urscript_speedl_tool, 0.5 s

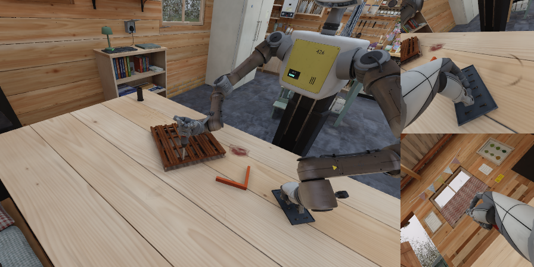R 7 376 545, 23 -22 -95, -90 -42 -12, 0, tips 25 81 121, 25 87 106, 6 49 81, -12 42 76. L 417 587 409, 32 95 -3, 17 -9 -98, 0, tips 18 -41 122, 19 -61 124, 7 -47 81, -11 -43 71. Base. Camera 605, 5 57 82, 100 -9 0

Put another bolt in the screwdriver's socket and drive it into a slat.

speedl(in_tool([0.000, 0.000, 0.000, 0.00, 0.00, 0.00]), a=5) # right
rq_move(254) # right
set_thumb([0.000, 0.000, 0.000]) # right
set_index([0.000, 0.000, 0.000]) # right
set_middle([0.000, 0.000, 0.000]) # right
set_ring([0.000, 0.000, 0.000]) # right
speedl(in_tool([0.018, -0.003, 0.021, 0.00, 0.00, 0.02]), a=5) # left
rq_move(255) # left
set_thumb([0.000, 0.000, 0.000]) # left
set_index([0.000, 0.000, 0.000]) # left
set_middle([0.000, 0.000, 0.000]) # left
set_ring([0.000, 0.000, 0.000]) # left
set_base([0.000, 0.000, 0.000])
